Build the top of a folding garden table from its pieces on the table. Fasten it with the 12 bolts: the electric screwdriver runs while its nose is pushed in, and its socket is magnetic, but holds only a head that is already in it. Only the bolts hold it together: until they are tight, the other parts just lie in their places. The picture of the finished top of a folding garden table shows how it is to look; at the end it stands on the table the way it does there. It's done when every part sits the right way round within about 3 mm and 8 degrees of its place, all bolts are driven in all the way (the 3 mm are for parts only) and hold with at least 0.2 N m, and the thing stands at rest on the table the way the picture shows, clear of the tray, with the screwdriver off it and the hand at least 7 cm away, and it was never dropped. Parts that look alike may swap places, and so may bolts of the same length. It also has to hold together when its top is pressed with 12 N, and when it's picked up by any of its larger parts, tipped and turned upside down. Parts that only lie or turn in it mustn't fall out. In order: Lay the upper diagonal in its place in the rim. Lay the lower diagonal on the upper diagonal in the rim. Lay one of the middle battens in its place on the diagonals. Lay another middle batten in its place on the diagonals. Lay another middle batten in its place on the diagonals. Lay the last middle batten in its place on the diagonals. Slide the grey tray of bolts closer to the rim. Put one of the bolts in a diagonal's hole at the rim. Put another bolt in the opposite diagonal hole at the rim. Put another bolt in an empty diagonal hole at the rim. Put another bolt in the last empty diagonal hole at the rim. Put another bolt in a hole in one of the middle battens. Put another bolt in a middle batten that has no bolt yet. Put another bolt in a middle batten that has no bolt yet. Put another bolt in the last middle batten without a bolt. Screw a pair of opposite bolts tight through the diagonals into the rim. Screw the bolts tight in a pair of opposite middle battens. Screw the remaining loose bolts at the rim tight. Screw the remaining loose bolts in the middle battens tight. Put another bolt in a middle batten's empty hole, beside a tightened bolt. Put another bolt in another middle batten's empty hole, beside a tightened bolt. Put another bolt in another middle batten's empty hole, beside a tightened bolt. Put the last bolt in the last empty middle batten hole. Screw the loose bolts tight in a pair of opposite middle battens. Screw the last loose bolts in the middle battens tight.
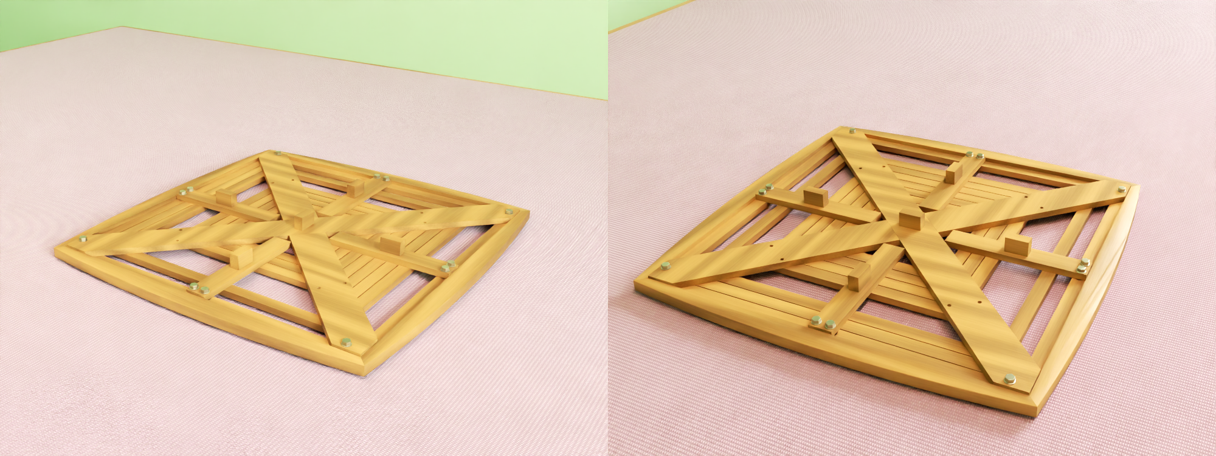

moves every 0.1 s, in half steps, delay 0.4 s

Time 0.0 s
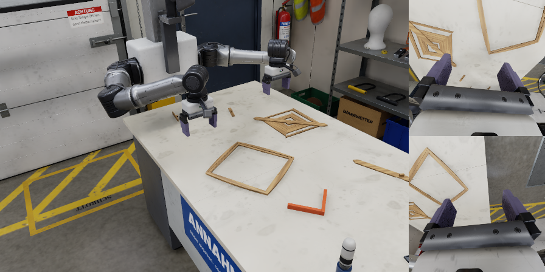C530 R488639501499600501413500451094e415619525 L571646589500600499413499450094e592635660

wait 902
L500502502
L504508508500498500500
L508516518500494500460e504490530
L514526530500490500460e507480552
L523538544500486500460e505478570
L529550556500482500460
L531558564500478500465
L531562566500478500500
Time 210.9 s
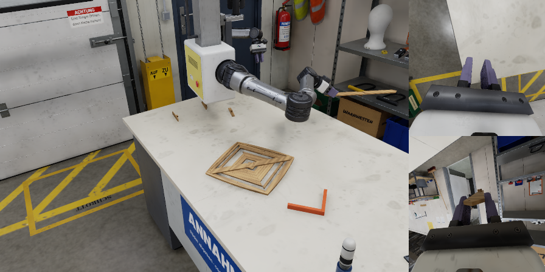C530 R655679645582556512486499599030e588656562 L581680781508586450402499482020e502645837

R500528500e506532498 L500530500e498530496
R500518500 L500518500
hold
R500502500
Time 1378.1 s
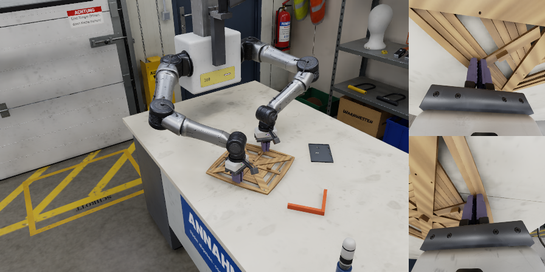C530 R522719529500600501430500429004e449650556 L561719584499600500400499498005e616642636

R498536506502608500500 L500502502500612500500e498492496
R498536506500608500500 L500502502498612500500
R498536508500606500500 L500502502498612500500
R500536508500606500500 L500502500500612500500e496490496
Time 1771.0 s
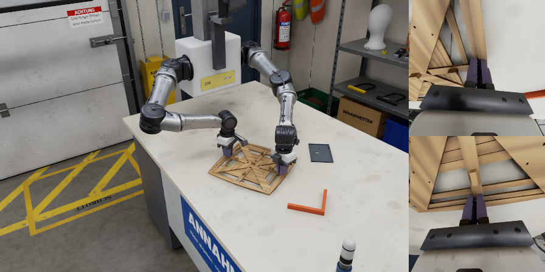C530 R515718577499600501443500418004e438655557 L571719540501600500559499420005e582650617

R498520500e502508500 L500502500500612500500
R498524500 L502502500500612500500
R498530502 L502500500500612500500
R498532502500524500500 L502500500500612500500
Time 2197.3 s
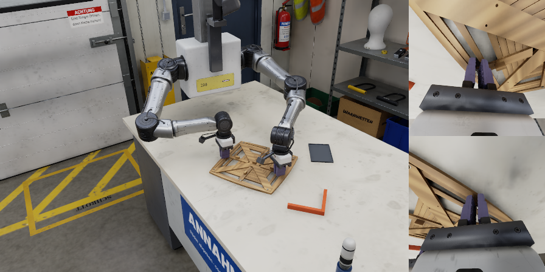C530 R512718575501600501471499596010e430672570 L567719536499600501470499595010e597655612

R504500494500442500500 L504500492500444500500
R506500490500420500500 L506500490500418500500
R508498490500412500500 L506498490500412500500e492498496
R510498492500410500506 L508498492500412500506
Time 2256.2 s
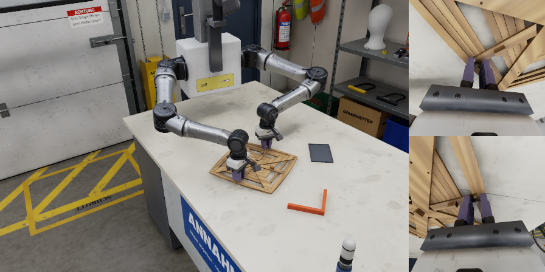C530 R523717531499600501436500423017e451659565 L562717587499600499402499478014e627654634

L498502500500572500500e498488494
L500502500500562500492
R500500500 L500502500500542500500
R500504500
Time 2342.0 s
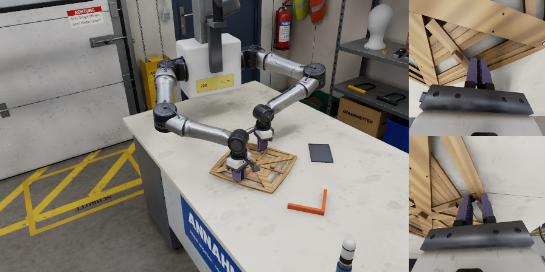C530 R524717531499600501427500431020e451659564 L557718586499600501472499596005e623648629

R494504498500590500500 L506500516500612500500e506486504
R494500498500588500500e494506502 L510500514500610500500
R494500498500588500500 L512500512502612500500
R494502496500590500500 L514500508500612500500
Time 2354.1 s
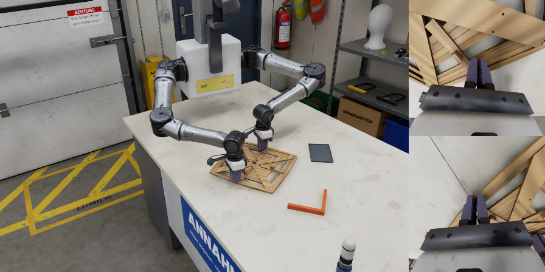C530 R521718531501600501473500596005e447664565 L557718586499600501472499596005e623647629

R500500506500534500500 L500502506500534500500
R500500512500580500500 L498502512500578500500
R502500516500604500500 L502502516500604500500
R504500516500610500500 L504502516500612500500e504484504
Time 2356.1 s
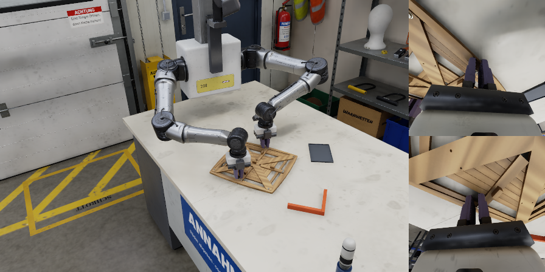C530 R525718535500600500599500514010e449670567 L560719593501600501599498515010e626642631

R484500490500394500500 L486500492500396502500e492510492
R486502490500388500500 L486502488500388502500
R492500488500388500500 L490498486500388500500
R494498486500388500500 L494498486500388500500
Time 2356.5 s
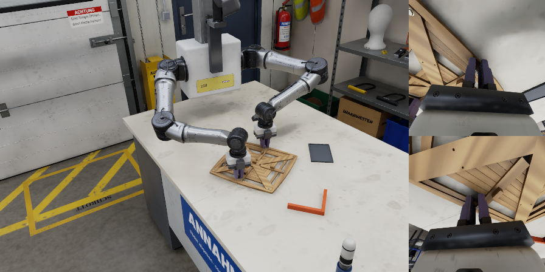C530 R525718535500600500597500524010e449670567 L559719593501600501597498525010e625642631

R496500486500388500500 L498500486500388500500e494510494
R500500484500390500500 L500502486500390500500
R500500490500422500500 L500500488500422500500
R502496496500466500496 L502498494500466500496
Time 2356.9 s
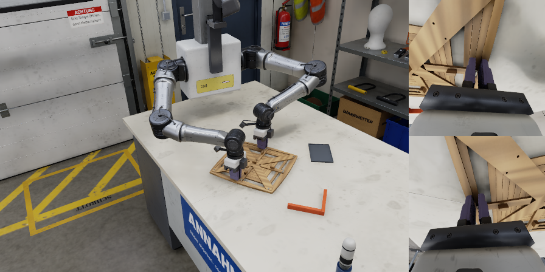C530 R522718533501600500548500588010e447667566 L556718589499600502547499588010e624645629

hold
hold
hold
hold
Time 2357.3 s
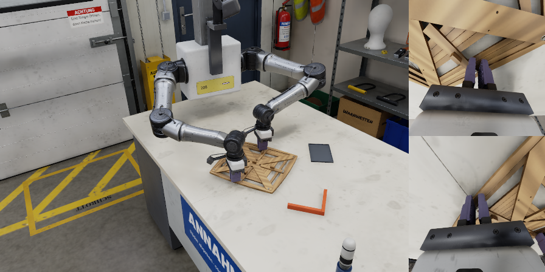C530 R521718531501600500473500596010e447665565 L557718586499600501472499596010e623648629

hold
hold
hold
R500502500500502500500 L500500500500502500500
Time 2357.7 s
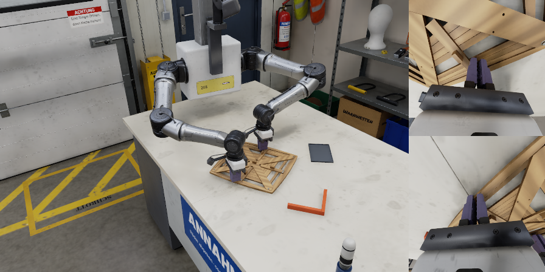C530 R521718531501600500472500596005e447665565 L557718586499600501471499596005e623648629

R498502504500534500500 L498502506500534500500
R498502512500580500500 L498502512500580500500e500488500
R500502516500606500500 L500502516500606500500
R504502514500612500500 L504502516500612500500
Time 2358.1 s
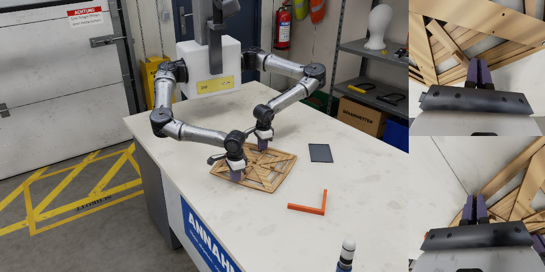C530 R521718531501600500472500596005e447665565 L557718586499600501471499596005e623648629

R508502514500612500500 L506500514500610500500
R510502512500612500500 L510500514500610500500e506482506
R512502510500612500500 L512500512500612500500
R514500506500610500500 L514500508500612500500
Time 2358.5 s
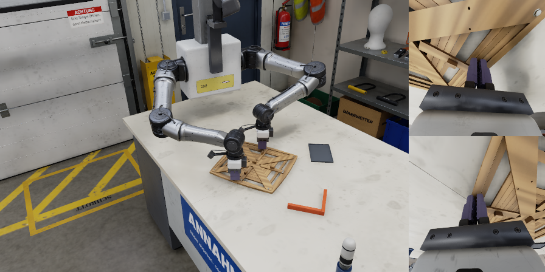C530 R522718532501600500522500597005e447665566 L556719588499600501522499598005e623646629

R510500504498578500500 L510500504500578500500
R504500502500532500515 L504500502500532500505
R500500500500506500504
hold
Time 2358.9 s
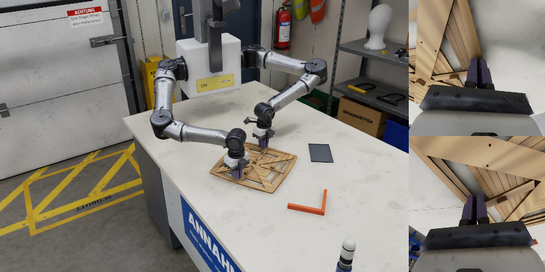C530 R524718534501600500588499547005e448668567 L558719592500600501588499548005e625643631

hold
hold
R500498500
hold
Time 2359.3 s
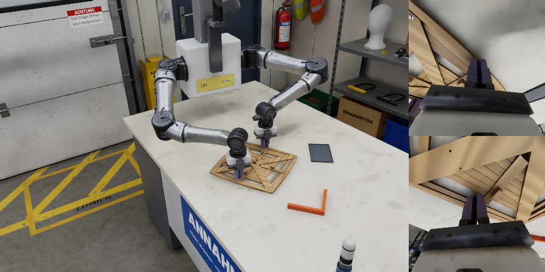C530 R525718535500600500599500514007e449670567 L560719593501600501599499514005e626642631

hold
L500500500500498500500
R494500498500466500500 L496500498500466500500
R490500494500420500500 L490498494500420500500e492504492
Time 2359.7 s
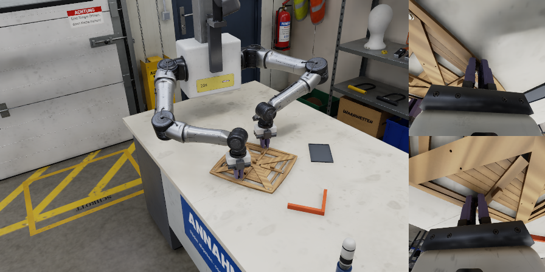C530 R525718535500600499599500514009e449670567 L560719593501600501599499515010e626642631

R486500492500396500500e490492494 L486500492500396500500
R486500490500390500507 L486500490500390500506
R490500488500386500500 L490500488502388500500e492512490
R494498486500386500500e500484496 L494498486500388500500
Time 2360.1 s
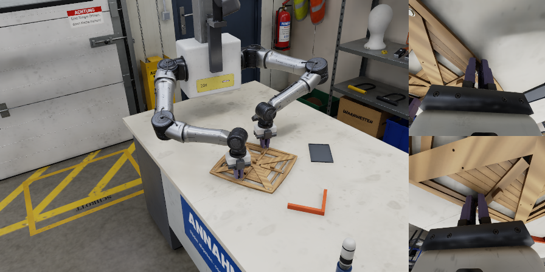C530 R524718535501600499597500524009e448669567 L559719593501600501597499525010e626643631

R498500484500388500500 L498500484500388500500
R502496482500390500500 L500500482500390500500
R500504490500422500500 L502504490500422500500
R500498496500468500500 L500500498500466500500
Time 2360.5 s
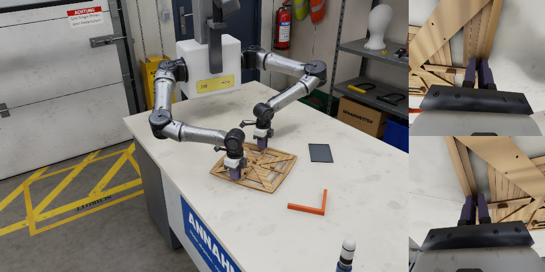C530 R522718533501600500548500588009e446667566 L556719590499600502548499588010e624645629

R500500500
R502500500500500500500
hold
hold
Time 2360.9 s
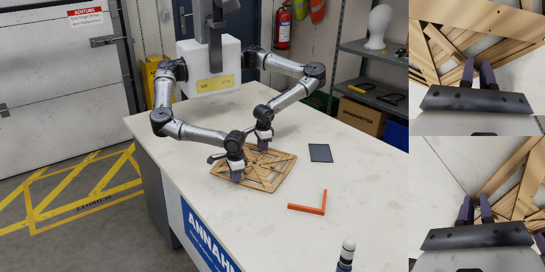C530 R521718531501600500475500597016e447664565 L557719586499600501474499597016e623647629

hold
hold
hold
hold
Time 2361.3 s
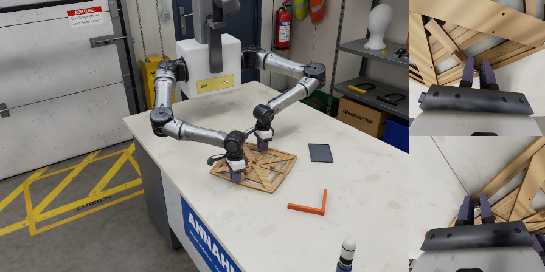C530 R522718531501600501472500596016e447664565 L557719586499600501471499596016e623647629

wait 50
R500500500500500500494 L500500500500500500494
hold
R500500500500500500490 L500498498500500500490
hold
R500502500
hold
L500500500500502500500
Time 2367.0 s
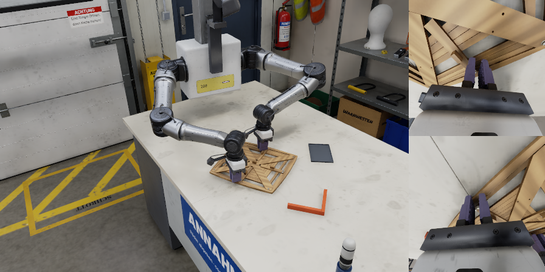C530 R522718531501600501472500596008e447664565 L557719586499600501471499596007e623647629

R500502506500534500500 L498500504500534500500
R500502512500580500500 L498500510500580500500
R500502516500606500500 L500500514498606500500
R504502516500612500500 L504500516500612500500e506484504
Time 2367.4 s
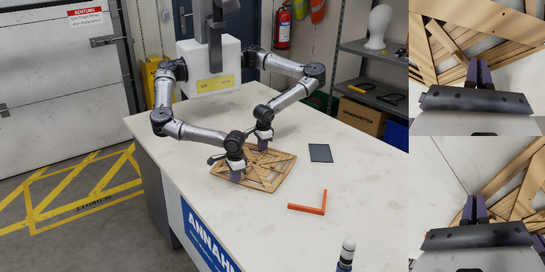C530 R522718531501600501472500596005e447664565 L557719586499600501472499596005e623647629

R508502514500612500500e502516504 L508500514500612500500
R510500512502612500500 L510500512500612500500
R512500510500612500500 L512500510500612500500
R514502508500610500500 L514500508500610500500
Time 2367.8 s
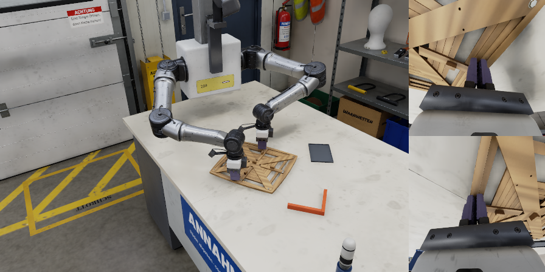C530 R522718533501600500532500595005e446666566 L556719589499600501532499595005e623646629

R510500504500578500500 L510500504500578500500
R504500502500532500505 L506500502500532500514
R502500500500506500500 L502500500500506500505
R500500500
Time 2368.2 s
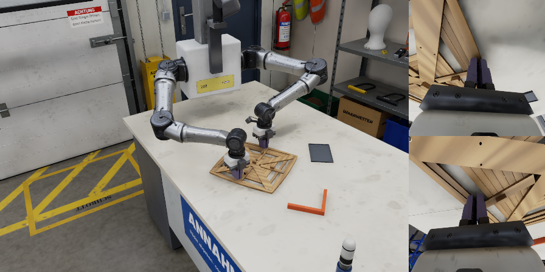C530 R524718534500600499592500538005e448669567 L559719592500600501592499538005e625643630

hold
hold
hold
hold
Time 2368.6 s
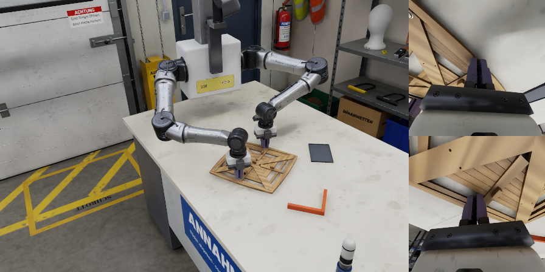C530 R525718535500600500599500514005e449670567 L560719593501600501599499515010e626642631

hold
hold
hold
hold
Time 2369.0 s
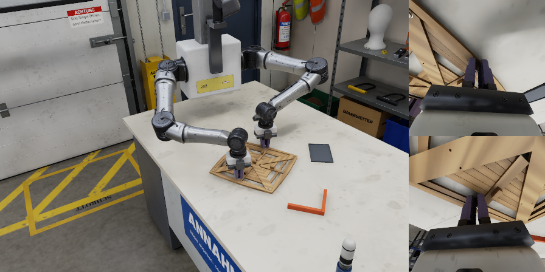C530 R525718535500600500599500514010e449670567 L560719592501600501599499515010e626642631

R496500498500466500500 L494500498500466500500
R490500496500420500500 L488500496500420500500e492504492
R486500492500396500500 L486498492500396500500
R486498490500388500500 L488498488500388500500
R490498488500388500500 L490500488502388500500
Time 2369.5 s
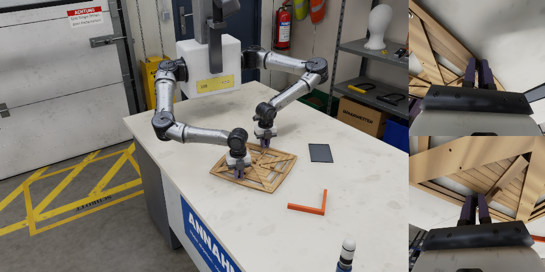C530 R525718535500600500599500514010e449670567 L560719592501600501599499515010e626642631

R494500486500388500500 L492500486502388500500e490510490
R498500484500388500500 L496500484500388500500
R500500484500390500500 L500500484498390500500
R502500488500422500500 L502500490500422500500
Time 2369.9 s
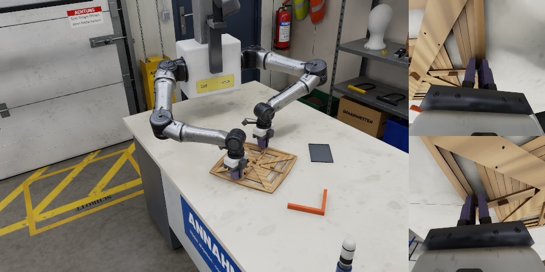C530 R523718534501600500565500576010e447667566 L557719590500600501565499576010e624645630

R502500494500466500496 L502502496500466500496
R500500500 L500500500500494500500
hold
hold
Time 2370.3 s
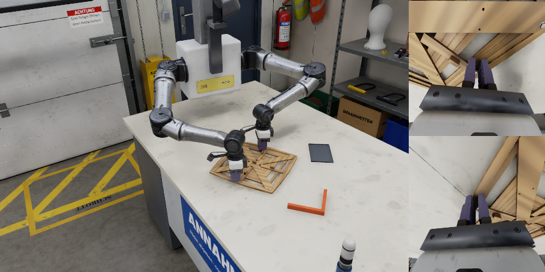C530 R522718531501600500487500599010e447664565 L556718586499600501486499599010e623647629

hold
hold
hold
L500500500500500500497
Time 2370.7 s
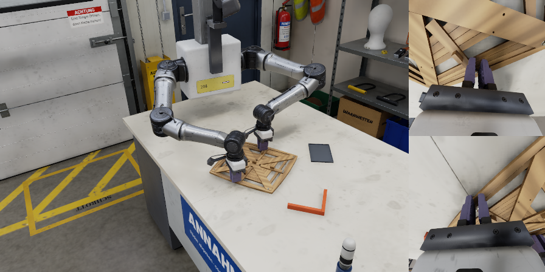C530 R522718531501600500472500596010e447664565 L557719586499600501472499596009e623648629

R500500500500502500500
R500500504500534500500 L498500504500534500500e498490498
R500500512500580500500 L498500510500580500508
R502500516500604500500 L500502514500604500500
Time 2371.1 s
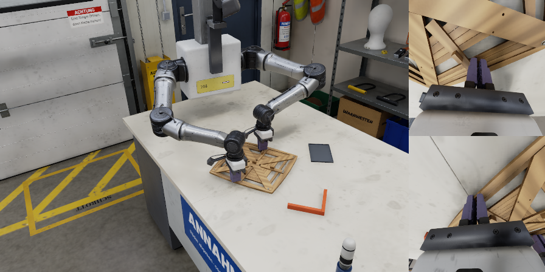C530 R522718531501600500472500596005e447664565 L557719586499600501472499596005e623648629

R504500516500610500500 L504502516500610500500
R508500516502612498500 L508500514500612500500e506484506
R510500514500612498500e504522504 L510500512500612500500
R514500510500612500500 L514500510500612500500e508484506
